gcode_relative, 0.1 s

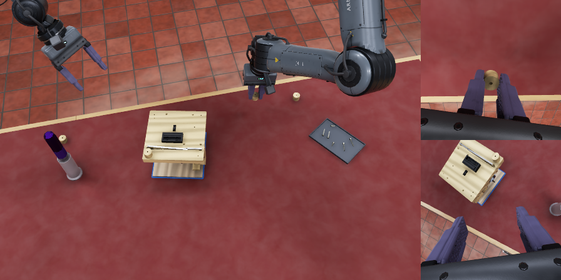R 401 -225 306, 0 52 -86, 94 -30 -18, 72. L 89 121 72, 0 -8 -100, 50 -87 6, 22. Base. Camera 874 406 1078, -47 -28 -84, -46 89 -4

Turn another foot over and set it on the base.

T2 G91 G1 X12.0 Y-4.8 Z17.2 A-4.2 B1.2 C5.1 S0.5
